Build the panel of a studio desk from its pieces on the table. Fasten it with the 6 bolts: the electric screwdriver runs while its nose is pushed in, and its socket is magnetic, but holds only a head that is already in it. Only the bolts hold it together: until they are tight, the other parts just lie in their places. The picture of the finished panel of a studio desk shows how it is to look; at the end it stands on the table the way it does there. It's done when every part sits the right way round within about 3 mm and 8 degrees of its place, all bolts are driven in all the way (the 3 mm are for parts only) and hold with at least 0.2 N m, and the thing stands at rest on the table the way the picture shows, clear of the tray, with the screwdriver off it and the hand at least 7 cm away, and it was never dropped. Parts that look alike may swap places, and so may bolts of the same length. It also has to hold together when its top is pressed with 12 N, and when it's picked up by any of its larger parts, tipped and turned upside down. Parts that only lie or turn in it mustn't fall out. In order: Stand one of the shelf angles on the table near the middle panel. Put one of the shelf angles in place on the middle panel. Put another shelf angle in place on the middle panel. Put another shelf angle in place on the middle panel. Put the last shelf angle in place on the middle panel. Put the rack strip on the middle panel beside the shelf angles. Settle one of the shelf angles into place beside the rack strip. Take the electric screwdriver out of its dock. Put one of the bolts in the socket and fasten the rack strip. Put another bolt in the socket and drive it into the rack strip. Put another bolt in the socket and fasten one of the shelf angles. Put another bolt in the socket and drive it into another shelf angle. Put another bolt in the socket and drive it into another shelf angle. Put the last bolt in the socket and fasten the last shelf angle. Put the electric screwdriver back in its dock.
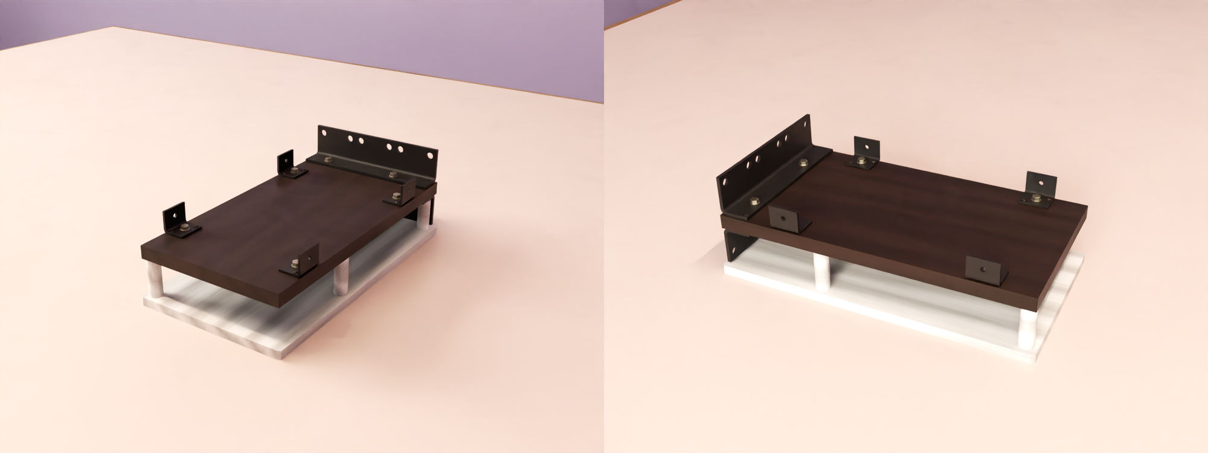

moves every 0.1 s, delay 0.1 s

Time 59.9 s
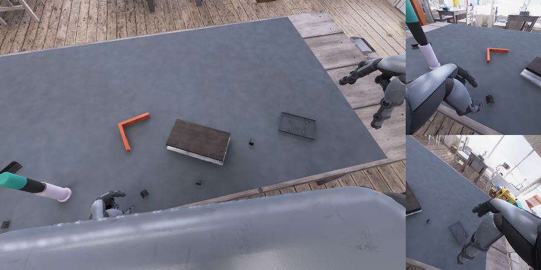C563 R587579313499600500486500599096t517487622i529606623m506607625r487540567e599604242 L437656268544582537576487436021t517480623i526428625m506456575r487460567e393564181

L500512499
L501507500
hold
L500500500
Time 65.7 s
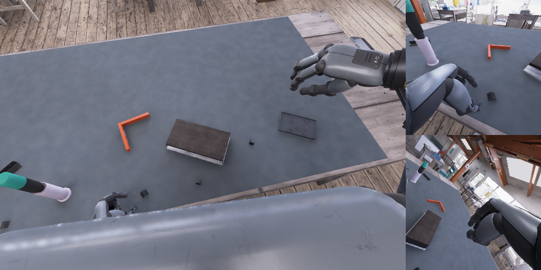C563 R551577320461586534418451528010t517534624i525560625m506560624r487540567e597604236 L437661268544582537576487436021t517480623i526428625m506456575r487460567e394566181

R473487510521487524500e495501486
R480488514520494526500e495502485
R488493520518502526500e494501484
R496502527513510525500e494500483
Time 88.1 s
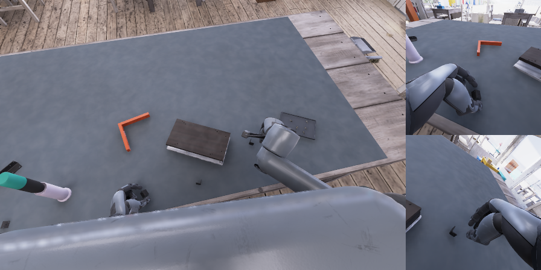C563 R556656329498600501536500593010t517534624i525560624m506560624r487540567e604599235 L445667276546581535574487433021t517480623i526428625m506456575r487460567e399580185

hold
L500502500
L500503500
L500500500
hold
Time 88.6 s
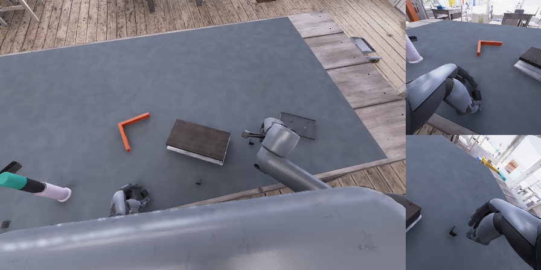C563 R556656329498600501536500593010t517534624i525560624m506560624r487540567e604599235 L445668276546581536574488433021t517480623i526428625m506456575r487460567e399580185

L500500500
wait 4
L500501500
L500503499
L500504499
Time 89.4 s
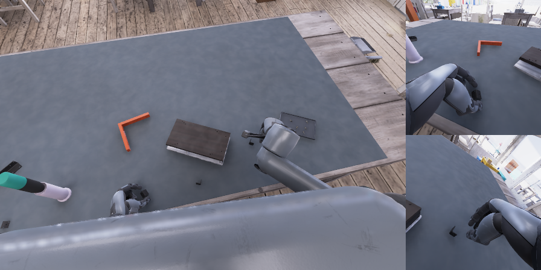C563 R556656329498600501536500593010t517534624i525560624m506560624r487540567e604599235 L445668276546581536574488433021t517480623i526428625m506456575r487460567e399580184

L500500500
hold
L500500500
hold
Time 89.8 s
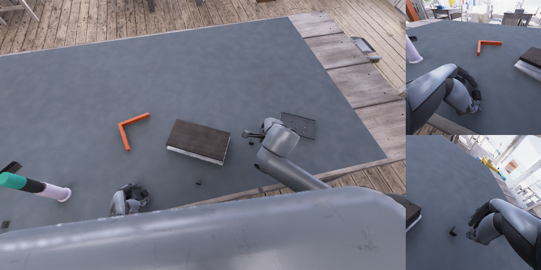C563 R556656329498600501536500593010t517534624i525560624m506560624r487540567e604599235 L445668276546581536574487433021t517480623i526428625m506456575r487460567e399580184

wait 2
Lt500497500i500503500
Lt500495500i500505500
Lt500495500i500506500
Lt500496500i500506500
Lt500496500i500506500
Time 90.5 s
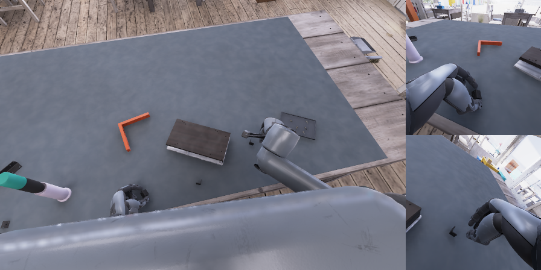C563 R556656329498600501536500593010t517534624i525560624m506560624r487540567e604599235 L445668276546581535574487433014t517475623i525433625m506456575r487460567e399580184

Lt500496500i500506500
Lt500496500i500506500
Lt500496500i500502500
Lt500497499i500504498
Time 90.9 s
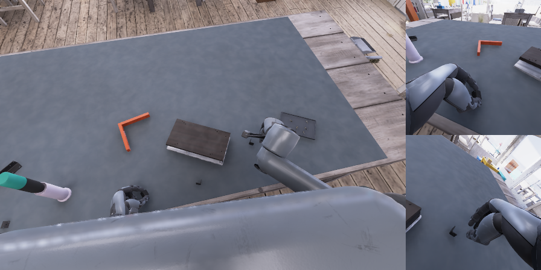C563 R556656329498600501536500593010t517534624i525560624m506560624r487540567e604599235 L445668276546581535574487433008t517472624i525438626m506456575r487460567e399580184

Lt500494498i499507497m500500497r500500497
hold
Lt501493498i500507498m500500497r500500497
Lm500500497r500500497
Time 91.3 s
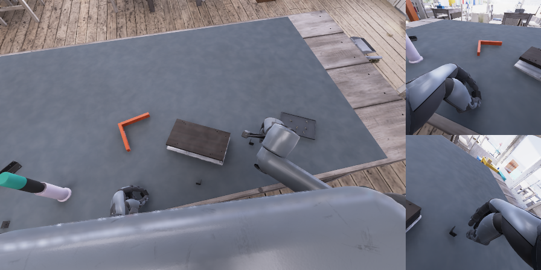C563 R556656329498600501536500593010t517534624i525560624m506560624r487540567e604599235 L445668276546581535574487433008t516472623i525439625m506456572r487460564e399580184

Lt501493499m500500497r500500497
Lm500500497r500500497
Lm500500497r500500497
Lm500500497r500499498
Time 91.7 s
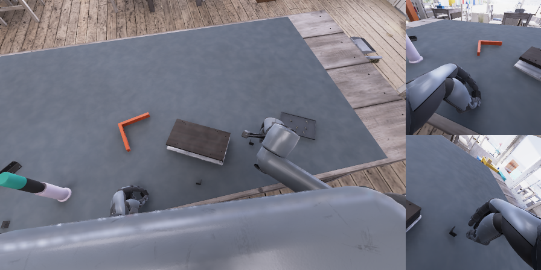C563 R556656329498600501536500593010t517534624i525560624m506560624r487540567e604599235 L445667276546581535574487433007t516471623i525439625m506456568r487460560e399580184

L501498500497502504500
L501494502494504509500m500499498r500499499
L502492503492505512500r500499499
L502494502491506513500t502493498
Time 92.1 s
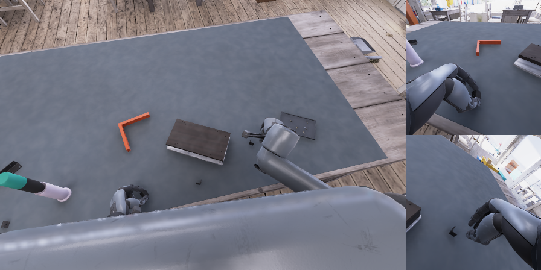C563 R556656329498600501536500593010t517534624i525560624m506560624r487540567e604599235 L445666276540587529572490431007t516471624i525439625m506456565r487459558e397581187

L502496502491507514500
L502497502492507514500
L503497501492507514500e501514513
L503497501492507514500t502494499
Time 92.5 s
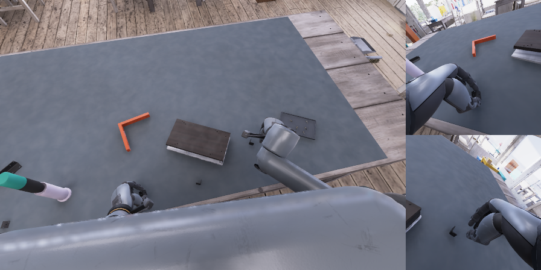C563 R556656329498600501536500593010t517534624i525560624m506560624r487540567e604599235 L445664277525595516567495426007t516471623i525439625m506455565r487458558e397585190

L502498502492507514500
L503499502493506515500
L503499501494506515500
L503499501494507515500
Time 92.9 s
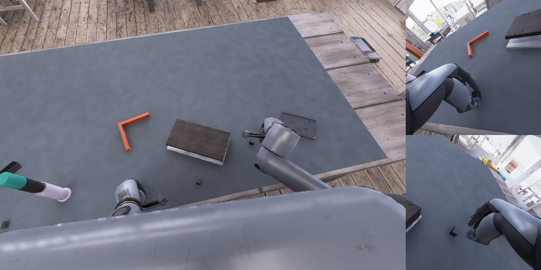C563 R556656329498600501536500593010t517534624i525560624m506560624r487540567e604599235 L446663277502600502559501419008t517472623i525439625m506455565r487458558e401593196

L502500502494507515500t501493498e508516515
L503500502494506515500
L503500501494506515500
L503501501495507515500
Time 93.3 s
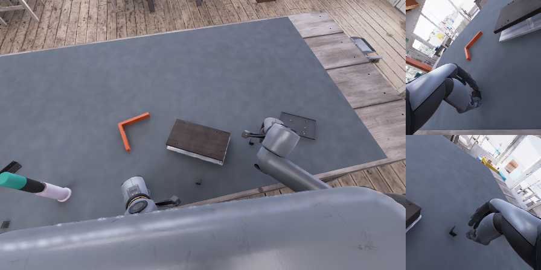C563 R556656329498600501536500593010t517534624i525560624m506560624r487540567e604599235 L447662278479598494549506413008t517471623i525439625m506455565r487458558e405600202

L503501501496507515500
L503502501496506515500
L503502500496506516500t502493499
L502502500497507516500
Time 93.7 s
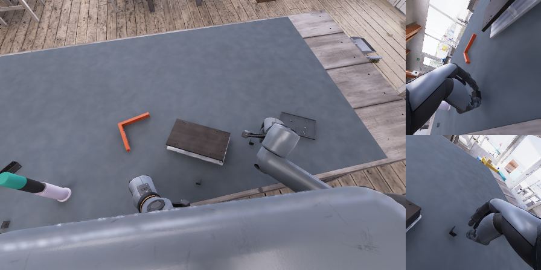C563 R556656329498600501536500593010t517534624i525560624m506560624r487540567e604599235 L447662278456589491539510408008t516471623i525439625m506455565r487458558e410606207

L503502500497507515500e506508514
L503503500497506515500e509508511
L502503500498506515500e514507502
L503502500498506515500e516506496
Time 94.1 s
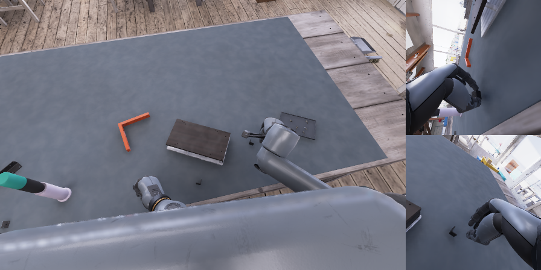C563 R556656329498600501536500593010t517534624i525560624m506560624r487540567e604599235 L448663278435576494526514404008t517471623i525439625m506455565r487458558e414609211

L502501499499505510500
L501501499500502504500
L499501500
hold
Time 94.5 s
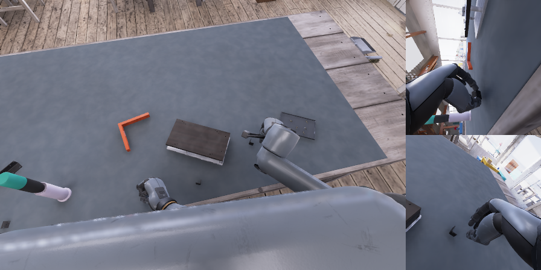C563 R556656329498600501536500593010t517534624i525560624m506560624r487540567e603599235 L449663278426567497519516403008t517471623i525439625m506455565r487458558e417610211

hold
Lt501496499i500504499
Lt500499500i500501500
Lt500501500i500499500
Lt500502500i500499500
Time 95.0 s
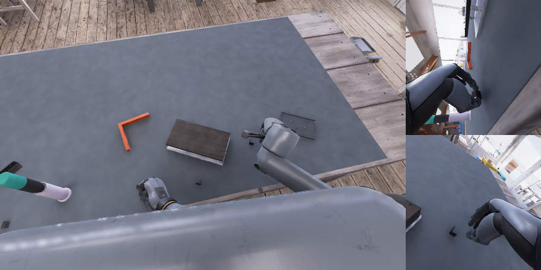C563 R556656329498600501536500593010t517534624i525560624m506560624r487540567e604599235 L449663278426567497519516403009t517472624i525438625m506455565r487458558e417610210

Lt500502500i500498500
Lt500503500i500497500
Lt500507500i501492500m500501503r500501503
Lt500505500i501492500m500500506r500501505
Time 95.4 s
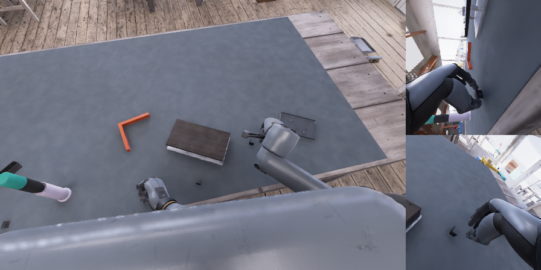C563 R556656329498600501536500593010t517534624i525560624m506560624r487540567e604599235 L449663278426567497519516403013t517475624i525435625m506455565r487458558e417610210

Lm500500506r500501506
Lm500500506r500501505
Lr500500504
Lm500500503r500500502
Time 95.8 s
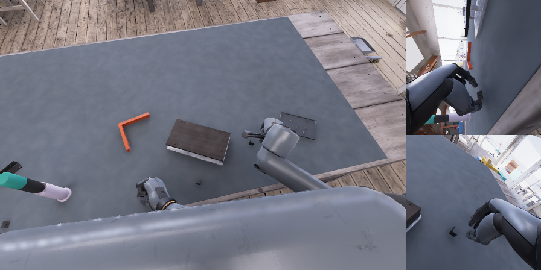C563 R556656329498600501536500593010t517534624i525560624m506560624r487540567e604599235 L449663278426567497519516403020t516479624i526428625m506456573r487460565e417610210

Lr500500501
Lm500500501
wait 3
L500499500
L500492500e503499492
L499483500e505497485
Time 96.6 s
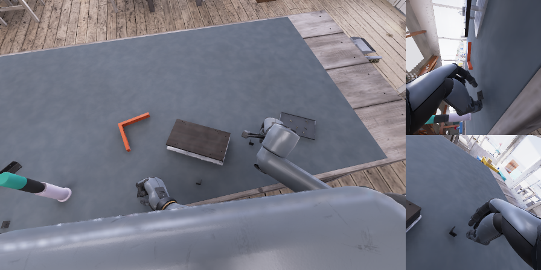C563 R556656329498600501536500593010t517534624i525560624m506560624r487540567e604599235 L449662278426567497519516403021t516479624i526428625m506456575r487460566e417610209

L499479500e506496482
L500480500e508497483
L500487500
L500495500
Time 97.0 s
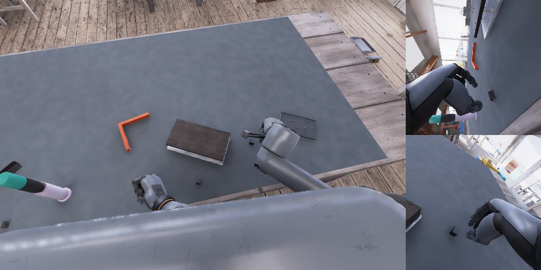C563 R556656329498600501536500593010t517534624i525560624m506560624r487540567e604599235 L448654279426568497519516403021t516479624i526428625m506456575r487460566e420609203

L500499500
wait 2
Lt500501500i500499500
Lt500506501i501492501m500500508
Lt500517501i502480501m500491528
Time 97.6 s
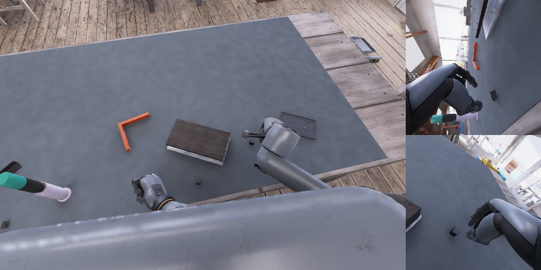C563 R556656329498600501536500593010t517534624i525560624m506560624r487540567e604599235 L448653278426567497519516403021t516480624i526428625m506456575r487460566e420609203

Lt500527499i503472499m500465545
Lt501527497i502475497m500443539
Lm500453521
Lm500471503
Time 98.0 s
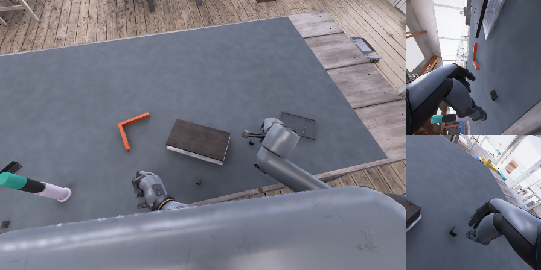C563 R556656329498600501536500593010t517534624i525560624m506560624r487540567e604599235 L448653278426567497519516403086t517508623i529397624m506414624r487460566e420609203

Lm500487499
Li500499500
Lm500496500
hold
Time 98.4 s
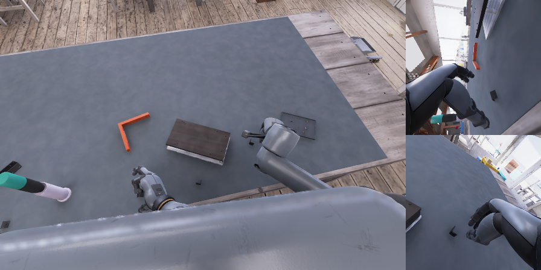C563 R556656329498600501536500593010t517534624i525560624m506560624r487540567e604599235 L448653278426567497519516403096t517513622i529393623m506394624r487460566e420609203

hold
hold
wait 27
L499499500501497497500t500488502i500505501m500505500
L499497498504491491500t500482502i499510501m500511500
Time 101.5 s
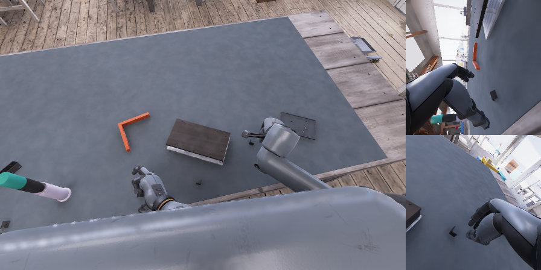C563 R556656329498600501536500593010t517534624i525560624m506560624r487540567e604599235 L448653278427569496521516404096t517510622i529395624m506394624r487460566e420609202

L498495497507485486500t499483501i499512501m500512500
L498494496508481483500t500487500i499512500m500512500
L498494496509479483500t500487500i499512500m500512500
L498495496509478484500t500485500i499512500m500512500
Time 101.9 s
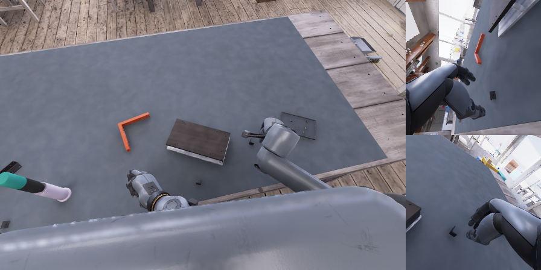C563 R556656329498600501536500593010t517534624i525560624m506560624r487540567e604599235 L448652276448585488550518415063t517490623i527411625m506410624r487460566e425608197

L498496495509478485500t500483500i499512500m500512500e528494478
L497497495509478486500i499512500m500512500
L497498494509477487500t500491500i499512500m500512500
L497499495509476488500t500492500i499512500m500512500
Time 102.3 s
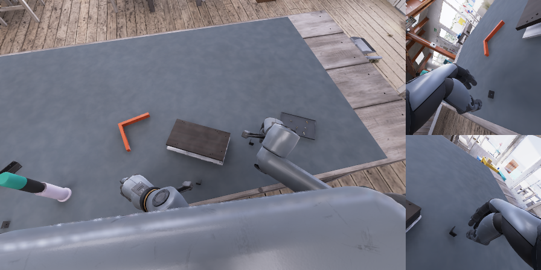C563 R556656329498600501536500593010t517534624i525560624m506560624r487540567e603599235 L448651274473595487579514440031t517474624i526427625m506425625r487460566e436606189

L497501495509475489500t500493500i499512500m500512500
L498502495509475490500t500498500i499506500m500511500e521498495
L498503494508474491500t500497500i499506500m500505500
L498503494507474492500t500500499i500502500m500500499e522498498
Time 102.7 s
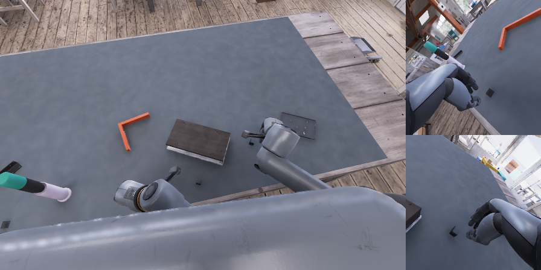C563 R556656329498600501536500593010t517534624i525560624m506560624r487540567e604599235 L448652272494600493597505476014t517468624i525437625m506438625r487460566e446604186

L499505495507477494500t500495499i500504499m500501499r500500499
L499509496505483496500t500494498i500504499m500503499r500500497
L499510497503490497500
L500506498501496499500r500500497
